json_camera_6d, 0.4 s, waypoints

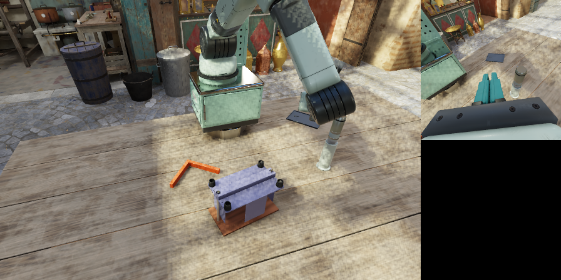R 302 -105 691, 28 -14 95, 95 16 -26, 6. Camera 618, -3 -80 -60
{"arm": {"position": [0.302, -0.105, 0.691], "rotation": [0.117, -0.978, -0.174, 0.952, 0.161, -0.262], "gripper": 0.006}}

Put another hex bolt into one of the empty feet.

{"arm": {"position": [0.238, -0.069, 0.646], "rotation": [0.184, -0.907, -0.379, 0.752, 0.379, -0.539], "gripper": 0.000}}
